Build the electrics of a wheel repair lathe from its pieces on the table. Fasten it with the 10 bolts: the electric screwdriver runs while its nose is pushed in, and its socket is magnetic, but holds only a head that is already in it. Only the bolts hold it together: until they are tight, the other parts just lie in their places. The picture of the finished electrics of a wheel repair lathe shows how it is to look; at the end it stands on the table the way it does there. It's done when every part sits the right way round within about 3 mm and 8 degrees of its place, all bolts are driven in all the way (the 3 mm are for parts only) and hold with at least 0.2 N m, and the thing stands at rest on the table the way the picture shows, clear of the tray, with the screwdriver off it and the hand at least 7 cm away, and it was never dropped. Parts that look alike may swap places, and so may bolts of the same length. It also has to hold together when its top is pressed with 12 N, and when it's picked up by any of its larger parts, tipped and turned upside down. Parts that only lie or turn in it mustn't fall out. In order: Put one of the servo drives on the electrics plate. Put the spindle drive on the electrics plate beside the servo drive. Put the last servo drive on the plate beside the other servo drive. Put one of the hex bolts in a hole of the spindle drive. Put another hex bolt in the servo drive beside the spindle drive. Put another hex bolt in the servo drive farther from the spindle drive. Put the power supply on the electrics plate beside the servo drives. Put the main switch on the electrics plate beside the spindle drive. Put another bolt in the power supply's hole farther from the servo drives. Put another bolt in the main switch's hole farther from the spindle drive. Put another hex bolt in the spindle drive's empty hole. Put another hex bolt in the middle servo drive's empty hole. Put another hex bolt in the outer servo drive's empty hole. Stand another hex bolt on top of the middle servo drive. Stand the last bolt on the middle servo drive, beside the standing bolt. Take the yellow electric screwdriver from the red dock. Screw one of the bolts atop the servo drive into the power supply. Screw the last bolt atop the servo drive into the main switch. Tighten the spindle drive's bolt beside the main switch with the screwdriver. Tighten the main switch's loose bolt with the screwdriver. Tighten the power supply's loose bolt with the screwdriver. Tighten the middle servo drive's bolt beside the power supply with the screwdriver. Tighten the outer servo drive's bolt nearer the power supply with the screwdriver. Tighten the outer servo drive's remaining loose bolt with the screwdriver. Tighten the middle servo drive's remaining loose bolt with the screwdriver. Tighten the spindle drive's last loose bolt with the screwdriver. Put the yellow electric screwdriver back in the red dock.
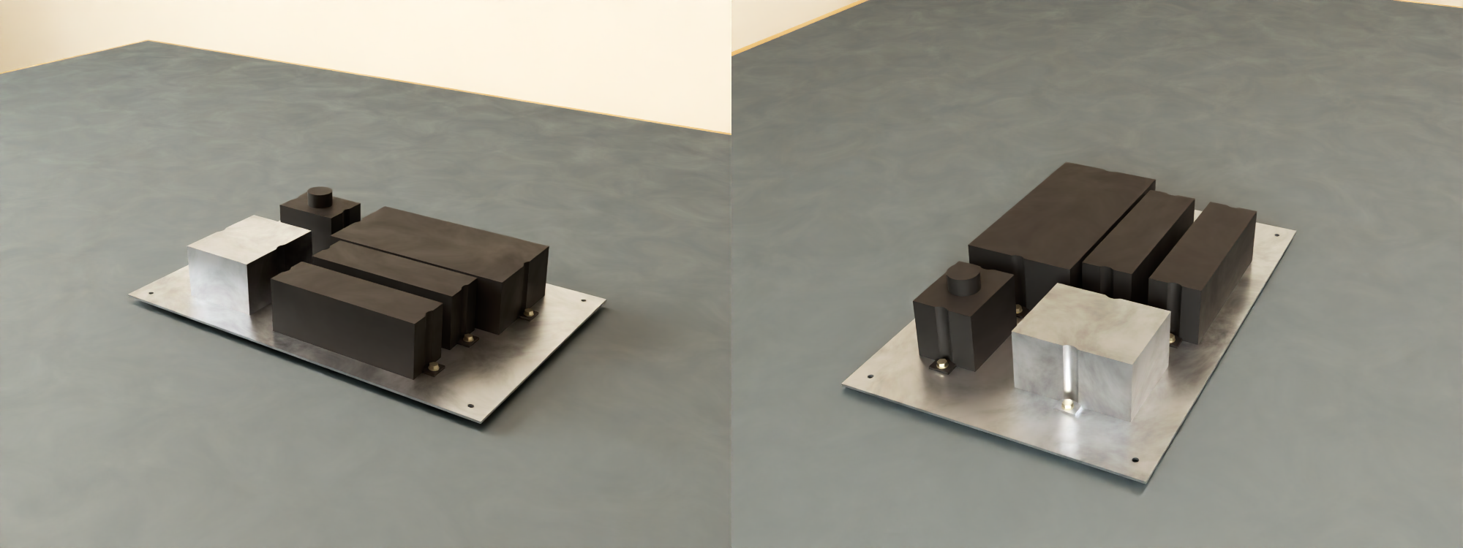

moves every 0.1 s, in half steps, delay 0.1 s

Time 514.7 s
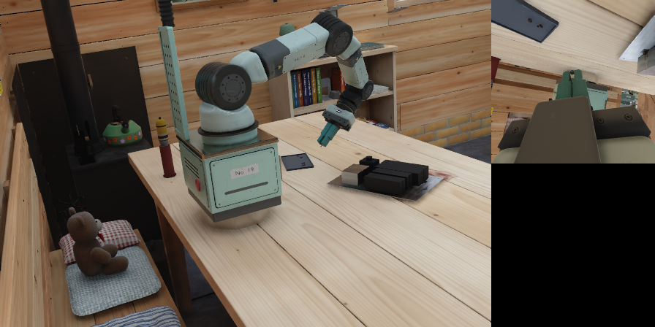C519 R548633664437568462572532439006e553542632

R599506451533458490500
R590506444534458492500
R585506438534458492500e521476429
R582502432534460492500
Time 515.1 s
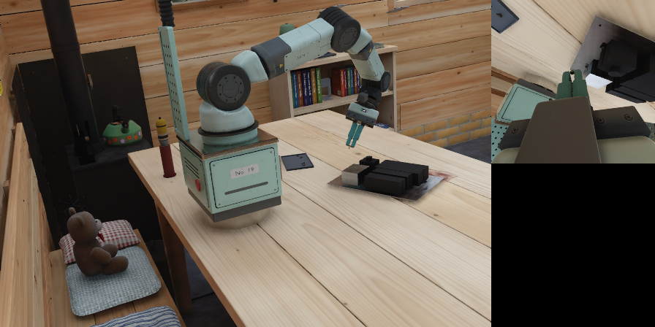C519 R567634654452580463587538469006e557538622

R580500427534460492500
R574502428533460490500
R572504424533458490500
R565502430534458492500
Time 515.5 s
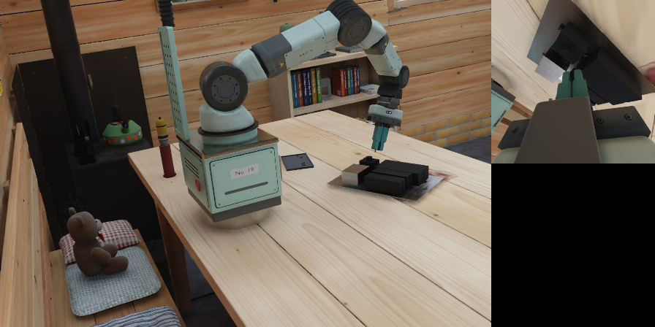C519 R587635637470592475593534512006e561532603

R566504427534458492500
R565510430534460492500
R570516425534460492500e505532397
R569524432532460493500
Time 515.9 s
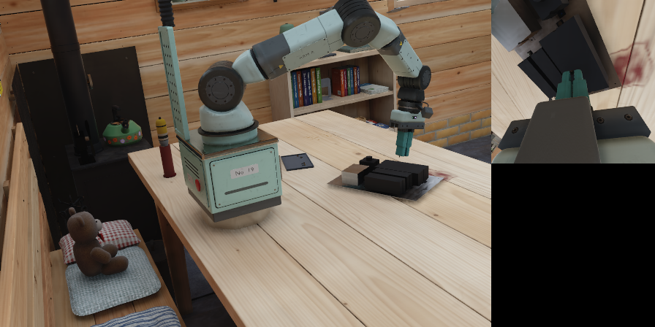C519 R600636623480597489587523544006e562531583

R563532442530464492500
R545538464523472493500
R527540482516482496500
R506540499508492498500
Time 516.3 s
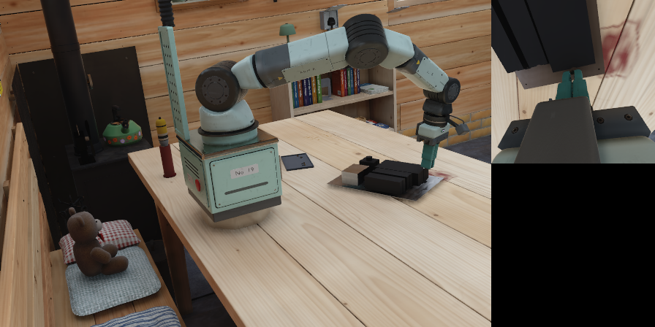C519 R615643609486599509570503571006e563543567

R494532510
R493518508
hold
hold
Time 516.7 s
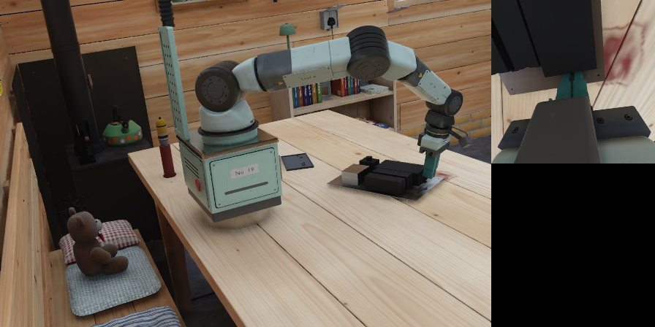C519 R615650609486598513567500574006e564548566

hold
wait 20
R500504500
R500508500
R498510501
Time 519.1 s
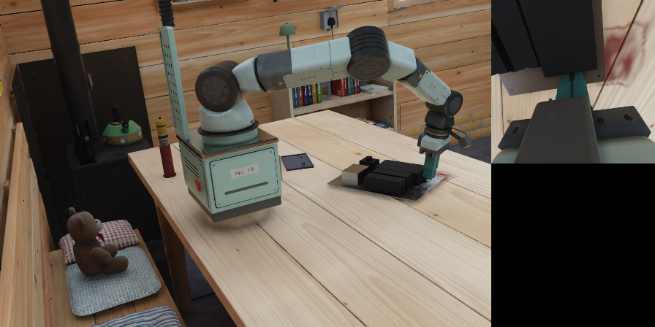C519 R615650609486598512567500574006e564549566

R498510501
hold
R500502500
hold
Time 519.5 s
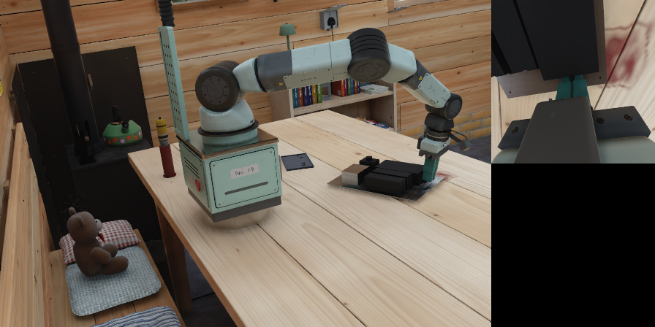C519 R615652609486598512567500574006e564550567

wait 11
R500502500
R500504500
R500506500
R500508500
R500508500
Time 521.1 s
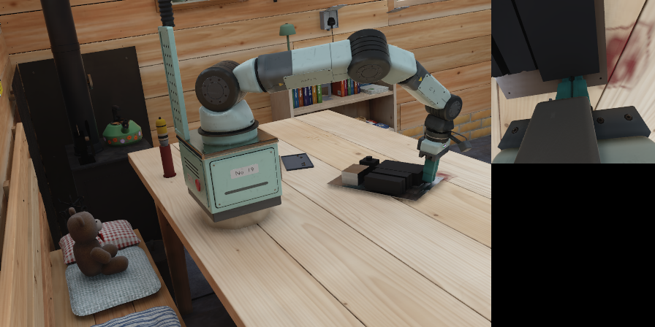C519 R615653609486598512567500574006e564550567

R500506500
R500506500
hold
R500500500
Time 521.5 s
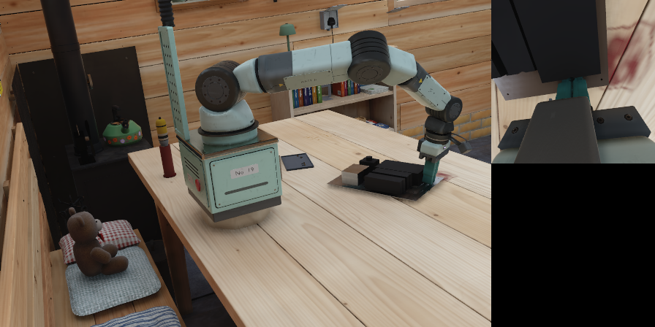C519 R615654609486598512567500574006e564551567

hold
hold
hold
hold
hold
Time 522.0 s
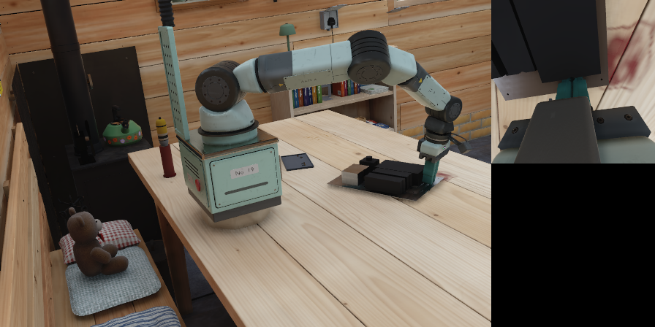C519 R615654609486598512567500574006e564551567

hold
hold
hold
hold
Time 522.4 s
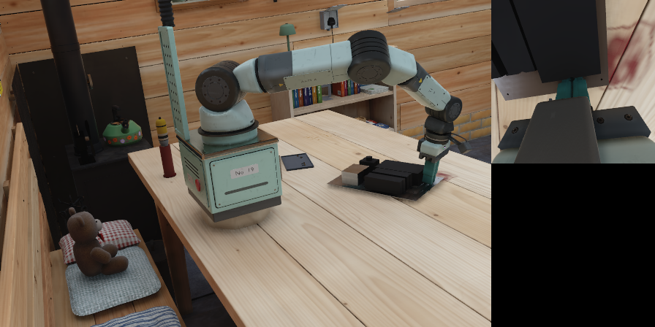C519 R615654609486598512567500574006e564551567

hold
hold
hold
hold
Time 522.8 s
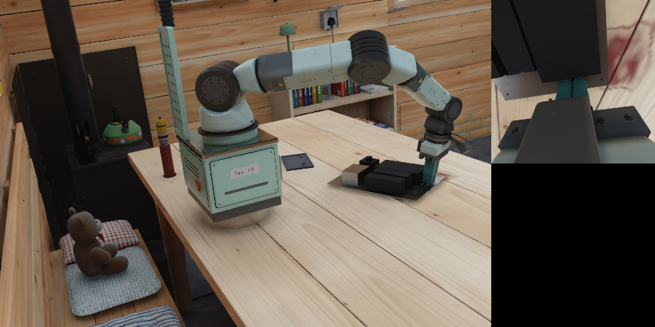C519 R615654609486598512567500574006e564551567

hold
hold
R500500500500500500514
R500500500500500500505
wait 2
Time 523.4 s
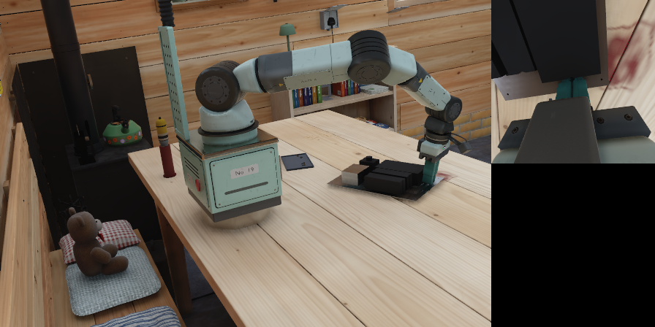C519 R615654609486598512567500574010e564551567

hold
R500494500
R502486499500500500511
R505478497
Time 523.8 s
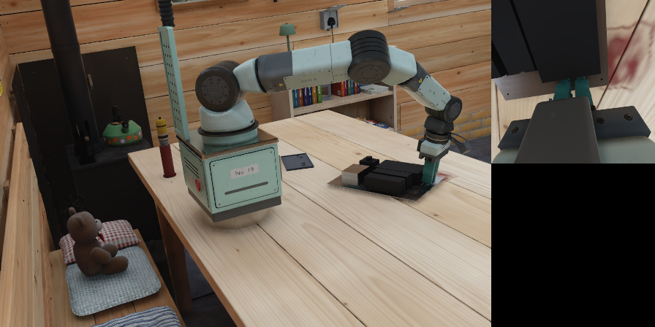C519 R615653609486598512567500574011e564551567

R508470494
R508466494
R508466494
R506476495
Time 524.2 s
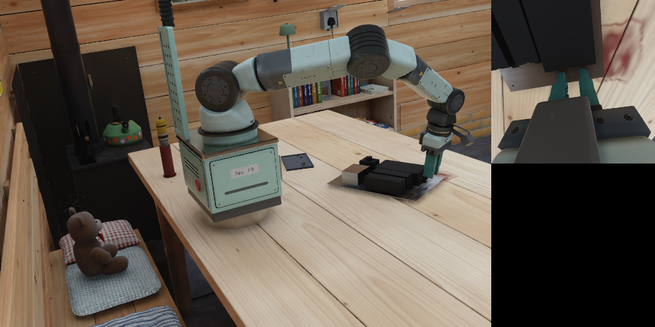C519 R616647608486598512567500574022e564547566

hold
hold
hold
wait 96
R500486500
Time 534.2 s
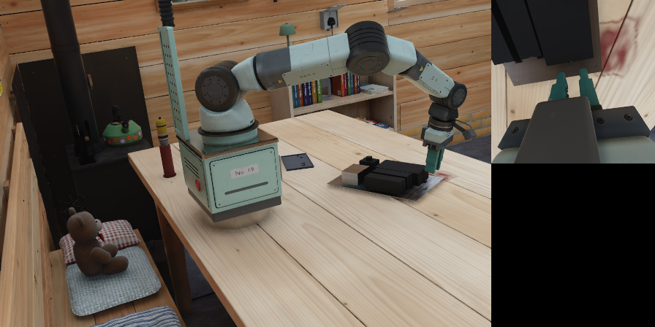C519 R617644607486598512567500574022e563546566

R498466501499502503500
R490458507499510512500
R477460516495520522508
R456468529490530534500
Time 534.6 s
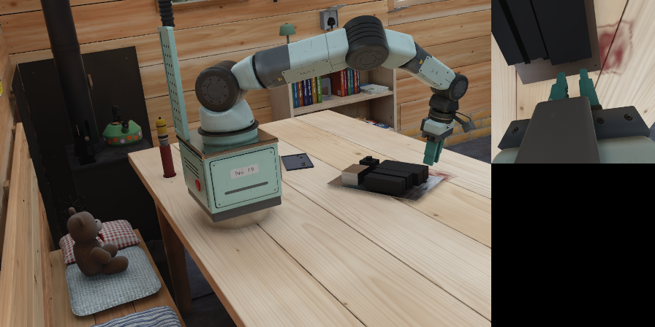C519 R615637609481597513571505570022e563542566

R435472541485538541500
R427480550479542544500
R427486552473544545500
R426490557469544545500
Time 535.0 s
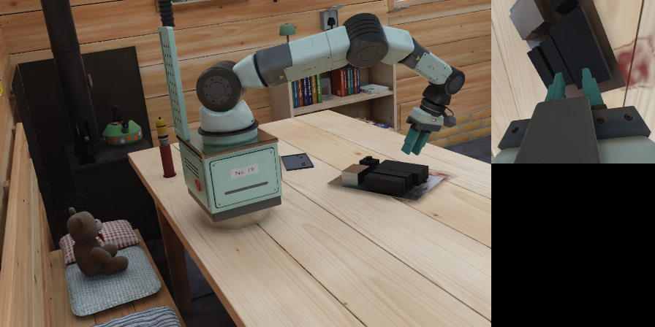C519 R601632618455589510582536544030e564542575

R426490557467542541500
R425492560465542537500e505520542
R424492562461544537500
R426492562459542534500
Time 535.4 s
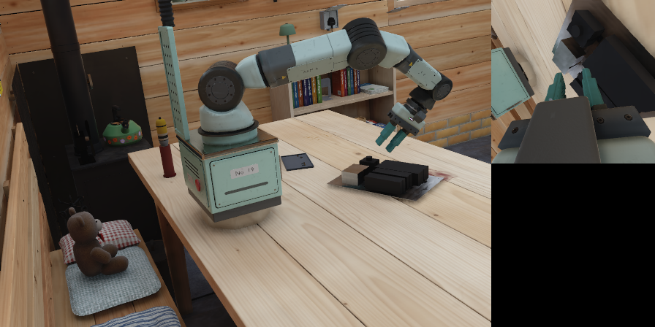C519 R585630631433574507574567504030e566545586

R427494561455542531500
R428496558454540529500
R426496557453540528500
R428498558453540526500
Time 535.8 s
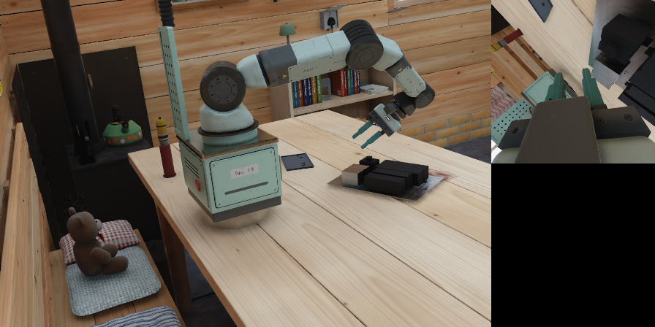C519 R569628644419559507551575459030e566547595

R434502560449542523500
R436506561448542521500
R437508562450542520500
R440510559451542518500
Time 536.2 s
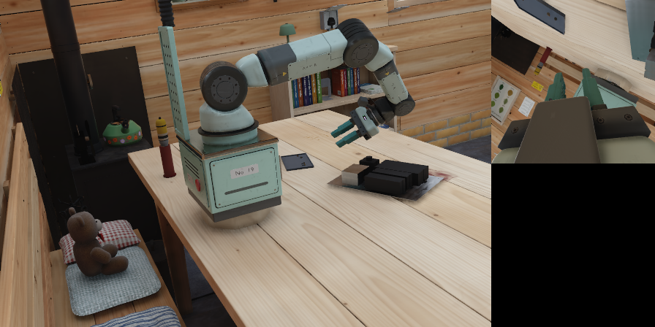C519 R554629658413548513520558421030e565546604

R439514557450542516500
R442526554449544514500
R449542550451546513500
R461550542459542512500
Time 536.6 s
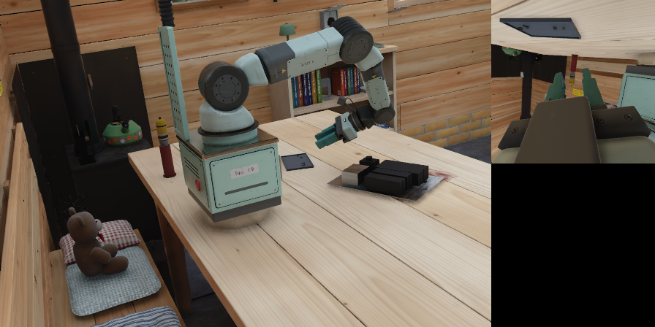C519 R541634670414544524485523404030e563545612

R471550532467536510500
R482542522478524504500
R492536511489512501500
R497524504
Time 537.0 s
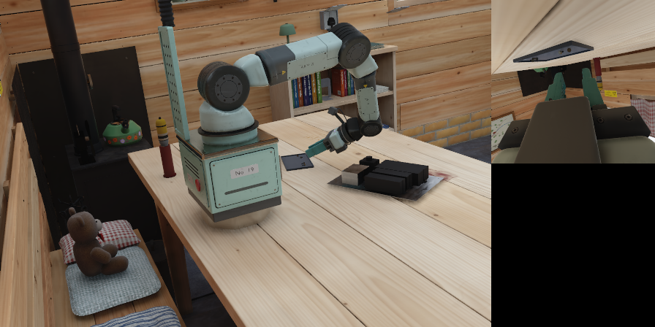C519 R535644676418546534462500407030e562549616

hold
hold
R500500500500500500500
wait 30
R500500500500500500480
R498502501
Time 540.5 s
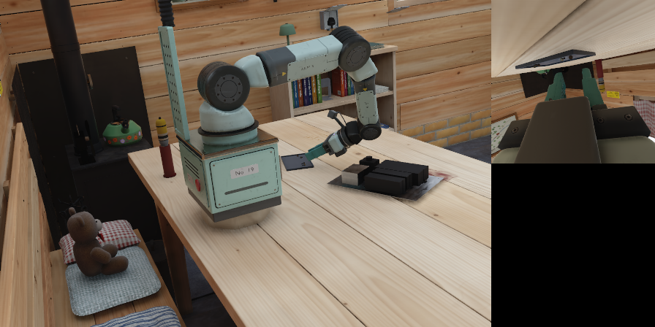C519 R535646676418546534462500408030e562552617

R495506503
R492508502
R494506501
R495506503
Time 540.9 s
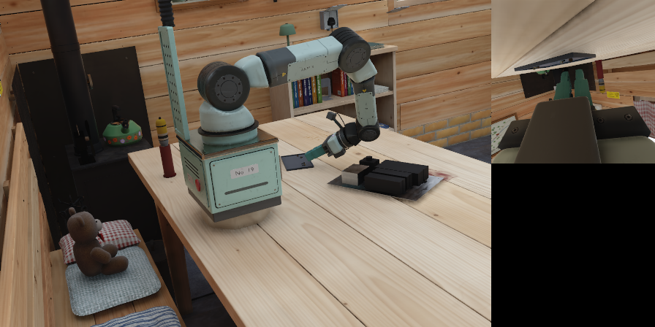C519 R534648677418546534462500408010e562552617

R495508503
R495508503
R493508504
R493506504500498500500
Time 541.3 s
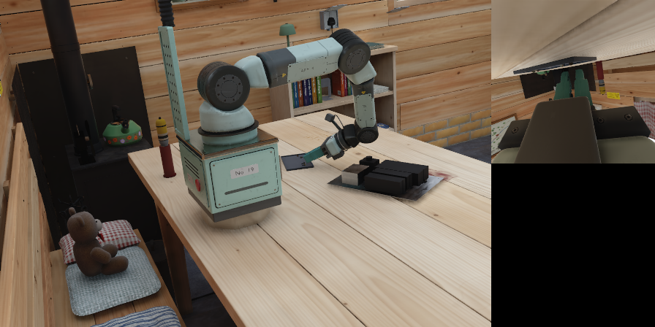C519 R533649677418546534462500408010e562553618

R493506504
R493508504
R493508504
R495508503
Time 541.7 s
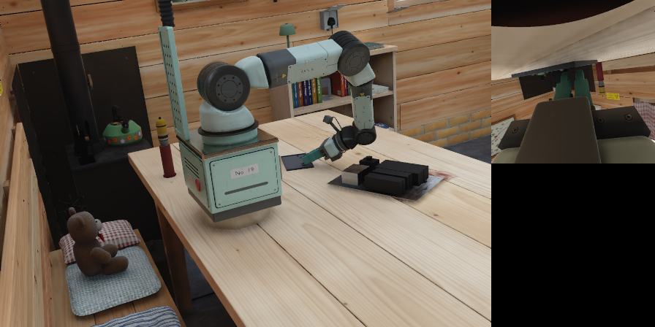C519 R531651678418546533462500407010e561555619

R495506503
R496506502
R498506501
R500506500
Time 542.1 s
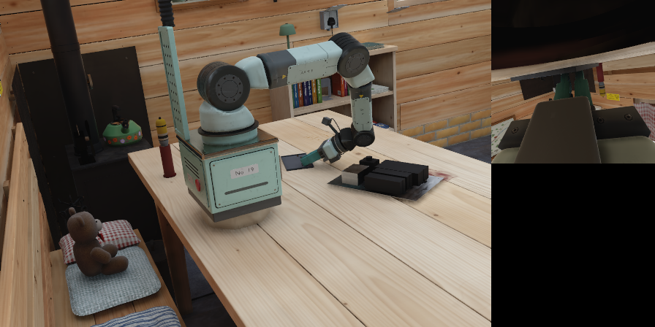C519 R530652679418546533462500407010e561556619

R499504498
R500500500
R500500500
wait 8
R500500500500500500490
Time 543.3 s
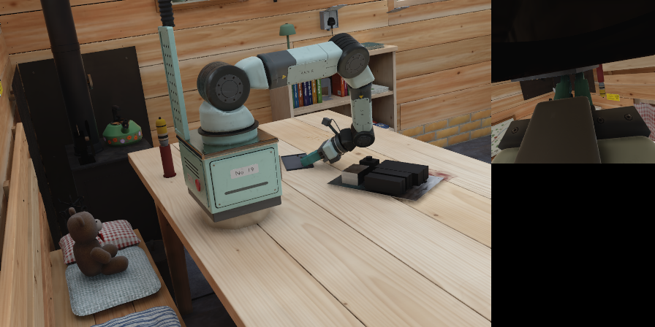C519 R530653679418546533462500407010e561557620

hold
hold
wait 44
R499488498502498499500
R500472496504496498500
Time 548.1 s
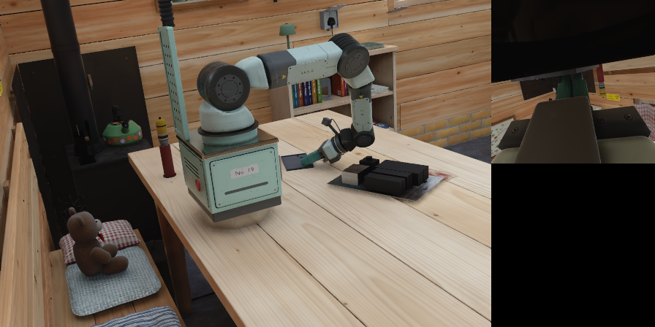C519 R530653679418546533462500407006e561557620

R508460489508486494500
R516454479515472490500
R527448464524460486500
R539442454531452482500
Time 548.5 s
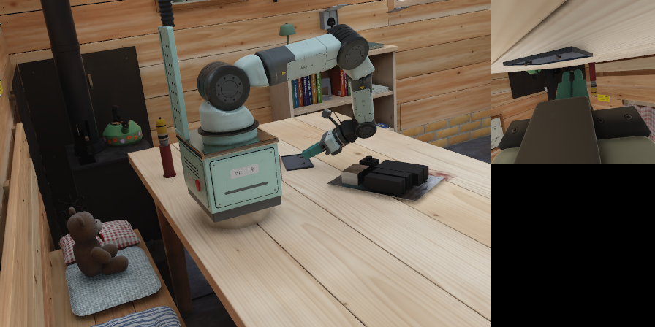C519 R532645676416548527473508404006e561549619

R554452446532448480500
R565466441534446479500
R574480437534444479500
R579492439534444479500
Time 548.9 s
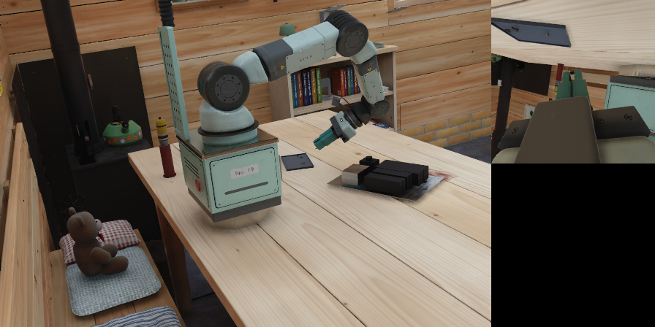C519 R543634664418556508513533407006e560540615

R579500439532446480500
R580504436534446479500
R578506432534446479500
R573508430534446479500
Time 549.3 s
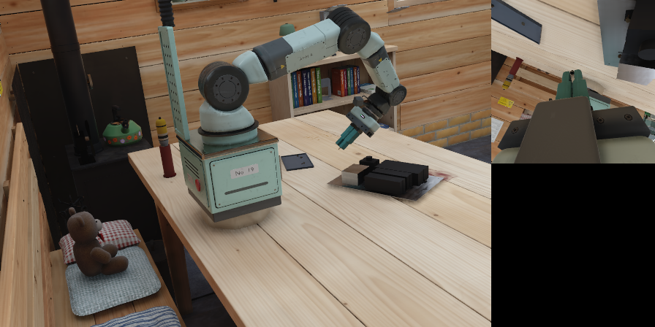C519 R560633651428569492555550433006e561538611

R571506431534446479500
R565502434534446479500
R562500431533446477500
R560502428533446477500e498470428
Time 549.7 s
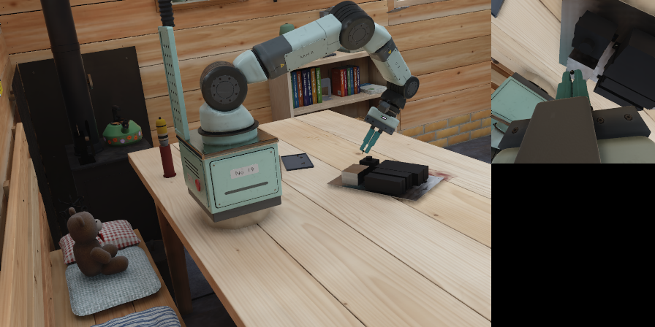C519 R576634635445583486583551475006e562534601

R557504427534448479500
R560506419536446478500
R560508419536446478500
R559510421534446479500
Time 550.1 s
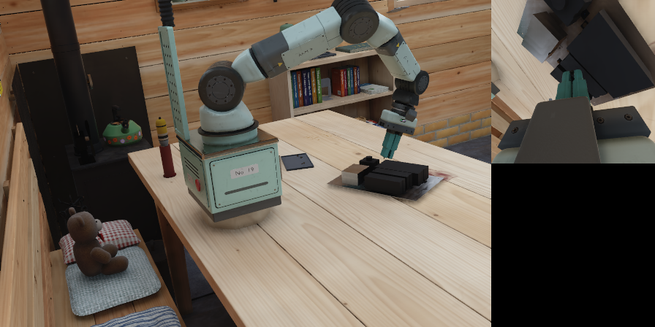C519 R589635619466593491591535523006e561528584

R554518433532448480500
R552528443530452480500
R541534457527460482500
R521536479519472488500
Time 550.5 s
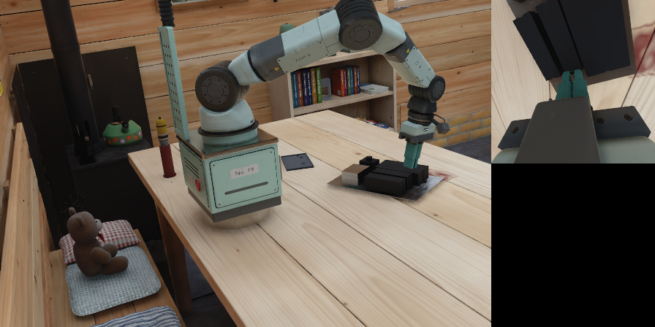C519 R602639603482598505577511563006e559531565

R504538494510484493500
R491540504
R490528507
R496512504
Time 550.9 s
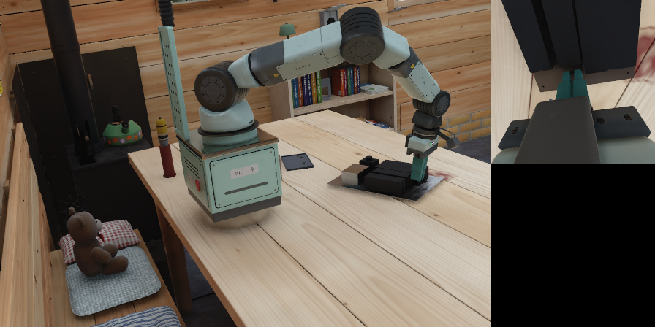C519 R603648601487598512567500574006e559537559

hold
R498500501
hold
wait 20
R500504500
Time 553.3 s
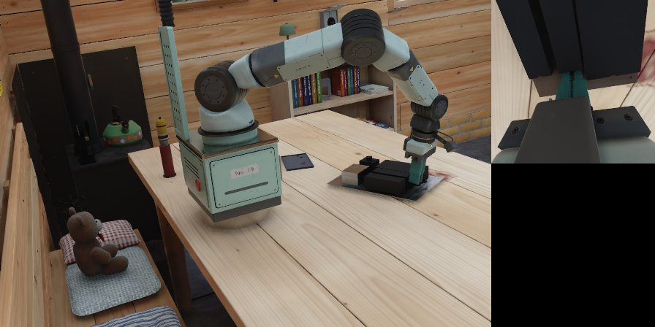C519 R603649601487598512568500574006e560538559

R499508503
R499510503
R498508501
R498508501
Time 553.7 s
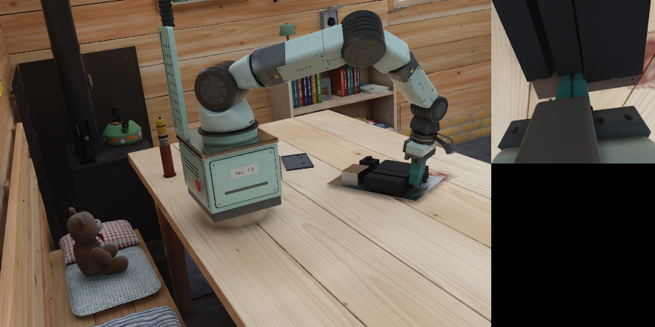C519 R602650602487598512568500574006e560539560

R498508501
hold
hold
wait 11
R500504500
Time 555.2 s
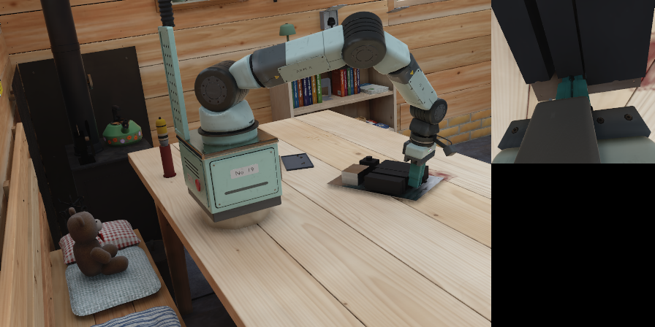C519 R602652602487598512568500574006e560540560

R500506500
R500508500
R500508500
R500508500
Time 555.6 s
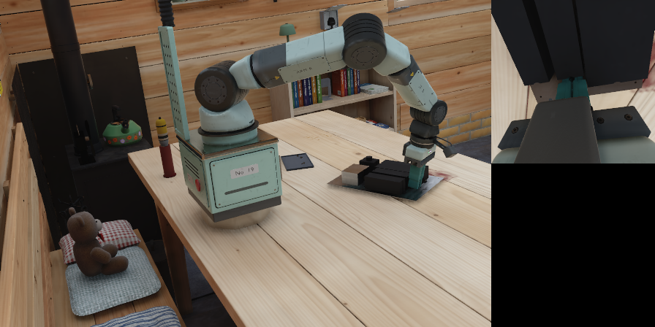C519 R602653602487598512568500574006e561541560

R502508499
R500500500
hold
hold
